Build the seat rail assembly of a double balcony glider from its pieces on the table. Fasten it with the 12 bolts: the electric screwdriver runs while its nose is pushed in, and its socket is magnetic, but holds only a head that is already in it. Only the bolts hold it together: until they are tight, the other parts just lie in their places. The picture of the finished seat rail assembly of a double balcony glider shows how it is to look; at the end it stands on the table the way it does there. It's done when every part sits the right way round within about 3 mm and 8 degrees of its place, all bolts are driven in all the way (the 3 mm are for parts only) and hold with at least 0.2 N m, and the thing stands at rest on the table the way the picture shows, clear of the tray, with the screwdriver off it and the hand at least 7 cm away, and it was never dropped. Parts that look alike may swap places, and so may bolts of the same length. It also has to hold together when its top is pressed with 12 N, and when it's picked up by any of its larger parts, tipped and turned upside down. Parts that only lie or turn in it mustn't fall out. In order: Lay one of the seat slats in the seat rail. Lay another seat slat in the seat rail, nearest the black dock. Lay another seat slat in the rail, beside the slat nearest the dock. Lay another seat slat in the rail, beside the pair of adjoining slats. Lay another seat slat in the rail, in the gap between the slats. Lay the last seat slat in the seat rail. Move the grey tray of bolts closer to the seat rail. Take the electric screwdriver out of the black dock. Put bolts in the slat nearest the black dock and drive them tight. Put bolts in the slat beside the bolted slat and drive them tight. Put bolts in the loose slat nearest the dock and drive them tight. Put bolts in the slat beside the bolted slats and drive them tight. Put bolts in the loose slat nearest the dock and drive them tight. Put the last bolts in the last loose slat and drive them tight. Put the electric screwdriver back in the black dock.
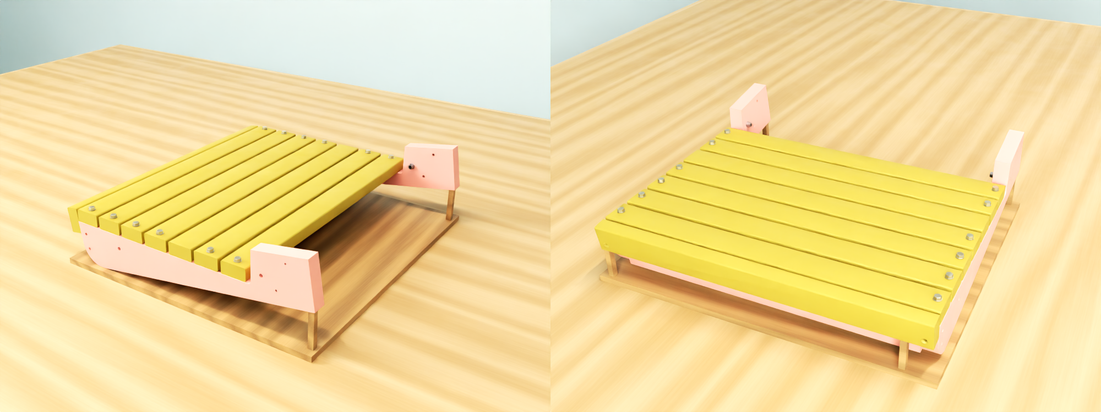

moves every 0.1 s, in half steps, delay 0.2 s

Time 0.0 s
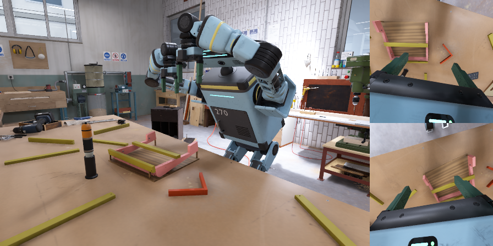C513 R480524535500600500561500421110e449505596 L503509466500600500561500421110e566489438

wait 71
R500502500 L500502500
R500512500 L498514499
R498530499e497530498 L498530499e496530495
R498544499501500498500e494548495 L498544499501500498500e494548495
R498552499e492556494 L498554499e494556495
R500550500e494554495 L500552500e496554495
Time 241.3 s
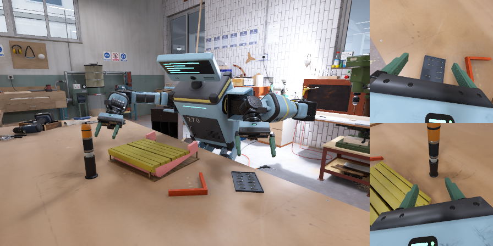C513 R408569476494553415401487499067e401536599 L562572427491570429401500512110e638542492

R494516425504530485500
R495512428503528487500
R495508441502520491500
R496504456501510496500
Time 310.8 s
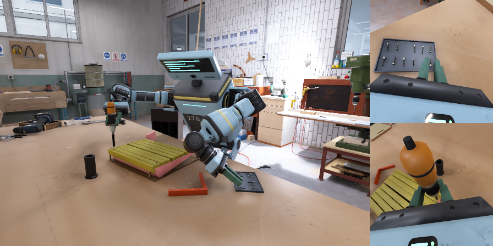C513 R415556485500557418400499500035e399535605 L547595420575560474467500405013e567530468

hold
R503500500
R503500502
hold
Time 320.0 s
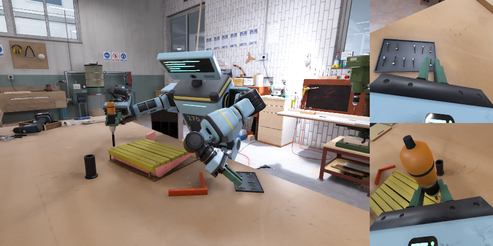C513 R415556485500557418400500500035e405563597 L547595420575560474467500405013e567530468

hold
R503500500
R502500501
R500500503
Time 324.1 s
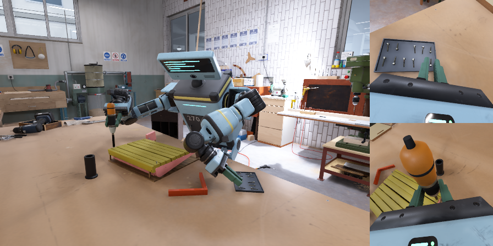C513 R415557485500556417400500500035e406567596 L547595420575560474467500405013e567530468

hold
hold
R500508500
hold
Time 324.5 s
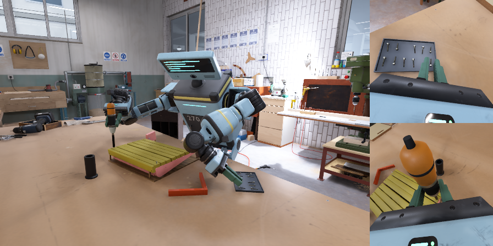C513 R415558485500556417400500500035e406567596 L547595420575560474467500405013e567530468

hold
R500496500
R500480500
R509470492
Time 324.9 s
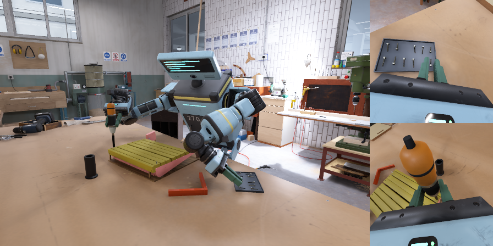C513 R415557485500556417400499500035e406567595 L547595420575560474467500405013e567530468

R526460482500496500500
R550472465500494500500
R569482447500492500500
R583486435500490500500
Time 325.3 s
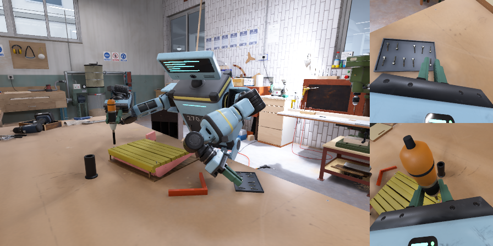C513 R418552482501558418400500498035e408563589 L547595420575560474467500405013e567530468

R590484433497488500500
R587486433497490500500
R586492430500490500500
R585494429500488500500
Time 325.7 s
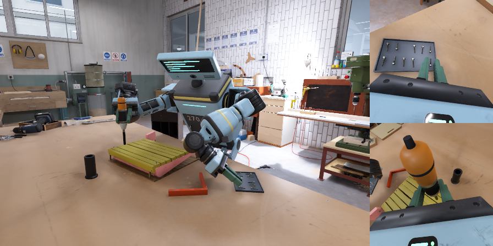C513 R437549468507557418400500491035e417559574 L547595419575560474467500405013e567530468

R585496429497488500500
R584496433497490500500
R586498435499490502500
R579500440498490499500
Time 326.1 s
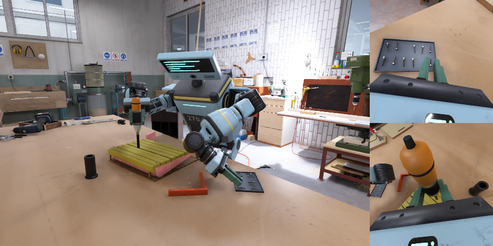C513 R455549453514557419402500482035e431554560 L547595419575560474467500405013e567530468

R570504445498492499500
R550510458500494500500
R532512474499496502500
R516512489
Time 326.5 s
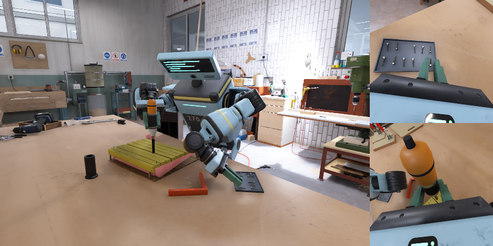C513 R472550440520558421403500476035e445548551 L547595419575560474467500405013e567530468

R505512496
R500510500
R497508500
R497504500
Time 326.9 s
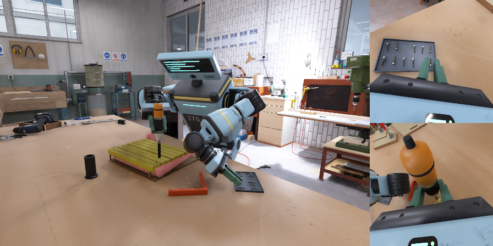C513 R475553437520557421403499475035e446550551 L547595419575560474467500405013e567530468

R497504500
R500504500
R500504500
hold
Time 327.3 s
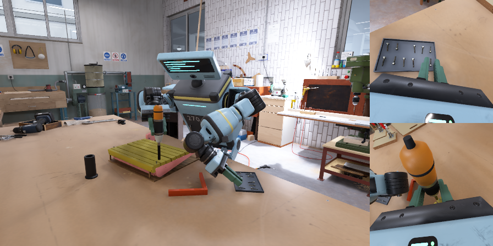C513 R474554437520557421403499475035e446550551 L547595419575560474467500405013e567530468

hold
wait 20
R494498501
R490498500
R488498499
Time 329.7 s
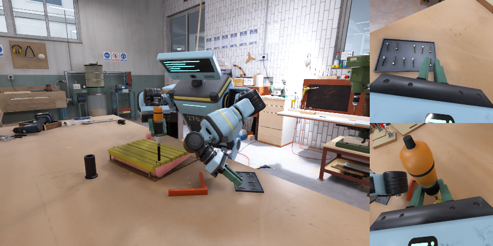C513 R474555437520557421403499474035e446551551 L547595419575560474467500405013e567530468

R491498498
R494500501
R496502502
R498504503
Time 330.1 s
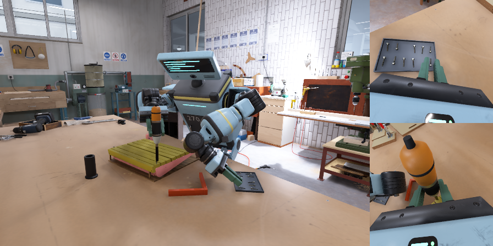C513 R472555437520558421403499475035e446550551 L547595419575560474467500405013e567530468

R500504503
hold
hold
hold
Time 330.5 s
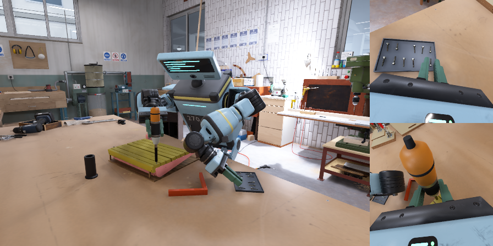C513 R472556437520557421403499475035e445551551 L547595419575560474467500405013e567530468

hold
hold
hold
hold
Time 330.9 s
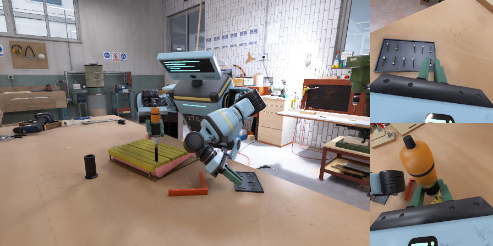C513 R472556437521557421403499475035e445551551 L547595419575560474467500405013e567530468

hold
hold
hold
hold
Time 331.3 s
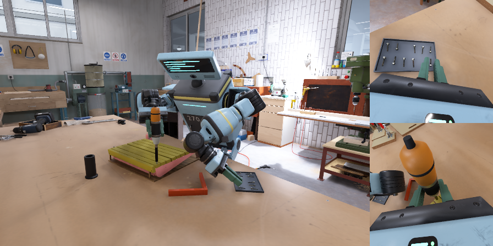C513 R472556437521557421403499474035e445551552 L547595420575560474467500405013e567530468

hold
hold
hold
R500502500
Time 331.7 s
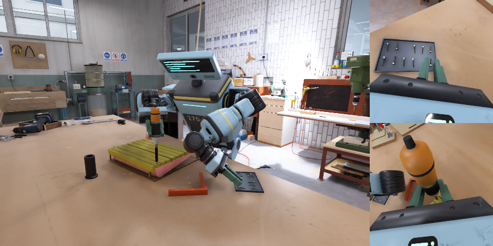C513 R472556437521557421403499474035e445551552 L547595420575560474467500405013e567530468

R500504500
R500508500
R500510500501500498500
R500510500 L500500500
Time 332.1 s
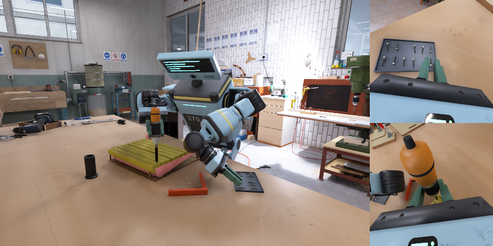C513 R472556437520557420403499475035e445552552 L547595420575560474467500405013e567530468

hold
hold
hold
R500504500
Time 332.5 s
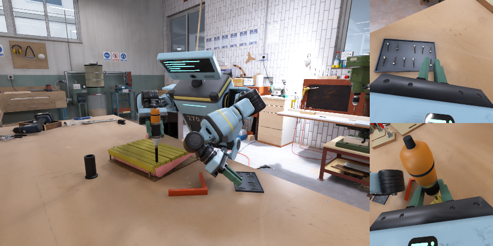C513 R472557437521557420403500474035e445552552 L547595420575560474467500405013e567530468

R499500502
hold
R500500500
hold
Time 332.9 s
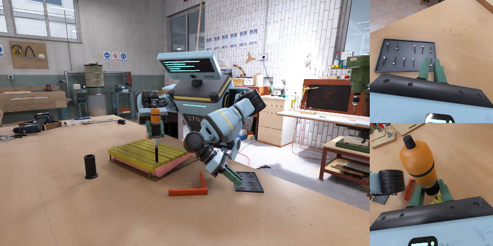C513 R472556437521557420403500474035e445552552 L547595420575560474467500405013e567530468

hold
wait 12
R497500498
R495500496
hold
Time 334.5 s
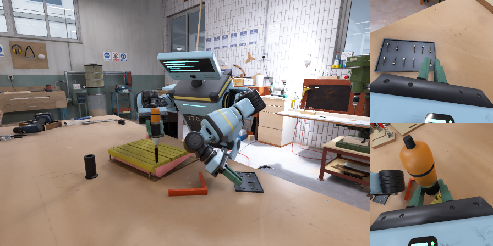C513 R472556437521557421403500474035e445552552 L547595420575560474467500405013e567530468

R501498498
hold
R504498501
R503500502
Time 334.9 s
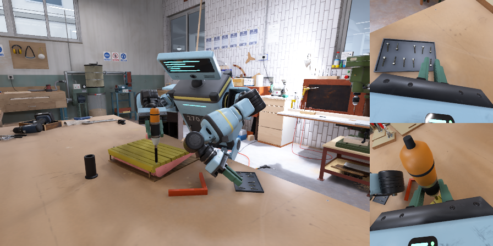C513 R472556437521558421403500475035e446551551 L547595420575560474467500405013e567530468

R502500504
R502500504
R500500503
R498500503
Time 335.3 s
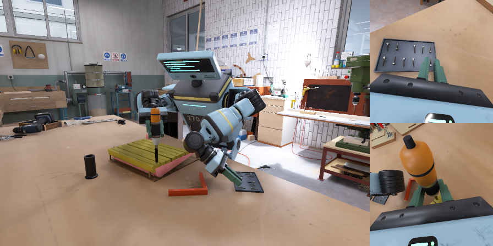C513 R472556437521557421403500475035e445552552 L547595420575560474467500405013e567530468

hold
R496500502
R496500499
hold
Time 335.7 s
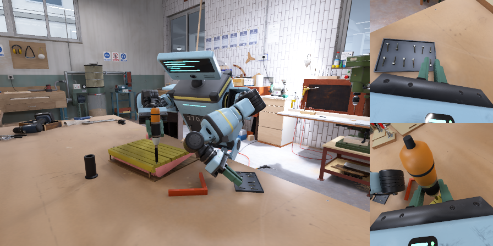C513 R472556438521557420403500474035e444552552 L547595420575560474467500405013e567530468

R500500497
hold
R502500497
hold
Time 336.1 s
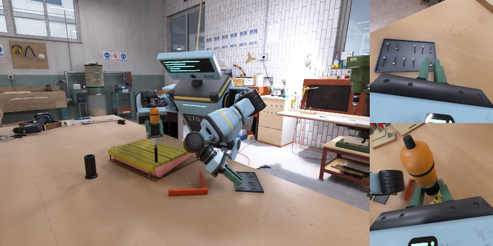C513 R471556437521557421403500475035e445552552 L547595420575560474467500405013e567530468

R504500501
R503500502
R502500504
R499500504
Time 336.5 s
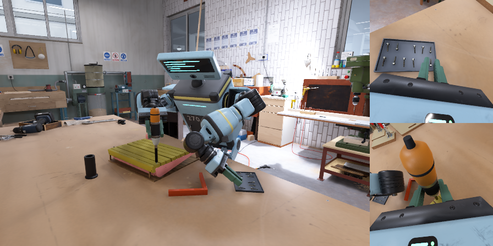C513 R472556437521557421403500475035e445551551 L547595420575560474467500405013e567530468

hold
R496500502
hold
R497500498
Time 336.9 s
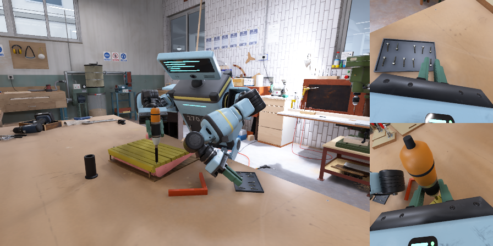C513 R472556438521557421403500474035e444552552 L547595420575560474467500405013e567530468

hold
R501500498
R503500500
R503500500
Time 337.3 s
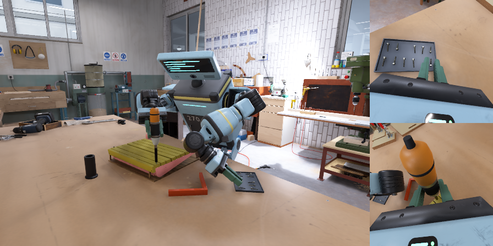C513 R471556437521557421403500474035e445552552 L547595420575560474467500405013e567530468

R503500502
hold
R500500503
R497500500
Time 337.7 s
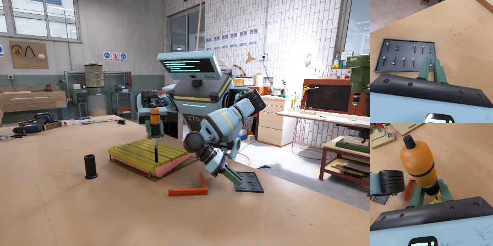C513 R472556437521557421403500475035e445552552 L547595420575560474467500405013e567530468

hold
hold
R500500500
hold
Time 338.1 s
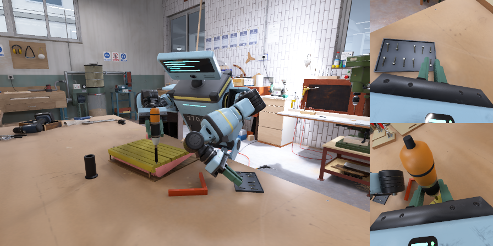C513 R472556437521557421403500475035e445552552 L547595420575560474467500405013e567530468

hold
hold
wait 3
Re481468505
hold
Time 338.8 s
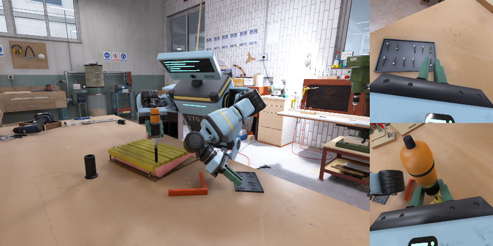C513 R472556437521557421403500475035e445552552 L547595420575560474467500405013e567530468

R497504500
R502508501
hold
R499508502
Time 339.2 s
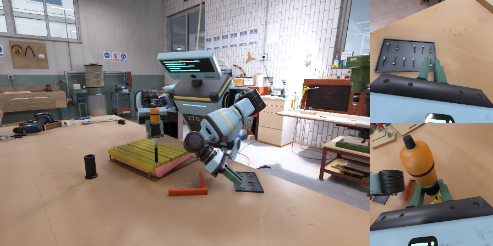C513 R472557437521557420403500474035e442548553 L547595420575560474467500405013e567530468

hold
hold
R498508499
hold
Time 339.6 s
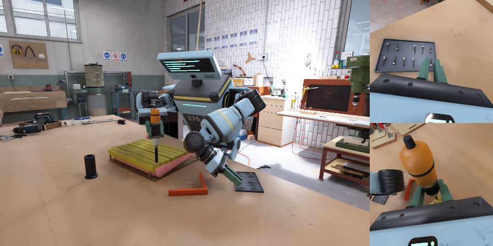C513 R472557437521556420403499474035e442548553 L547595420575560474467500405013e567530468

R500508500
hold
hold
R500510500
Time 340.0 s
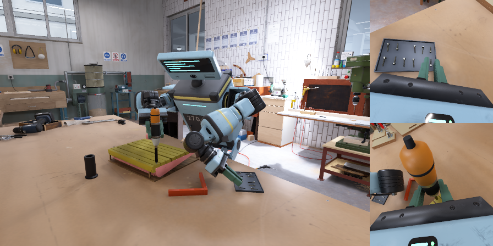C513 R472557437521557420403499474035e442548553 L547595420575560474467500405013e567530468

hold
hold
hold
hold
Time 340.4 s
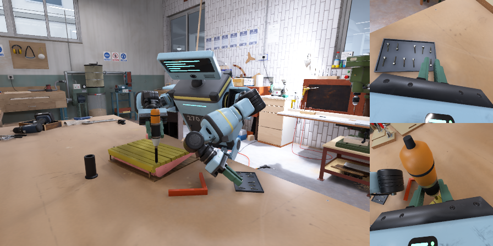C513 R472557437521557420403499474035e442549553 L547595420575560474467500405013e567530468

hold
hold
R499510502
hold
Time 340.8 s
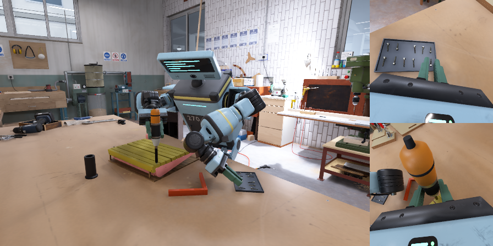C513 R472557437521557420403499474035e442549553 L547595420575560474467500405013e567530468

hold
R498508499503500500500
hold
hold
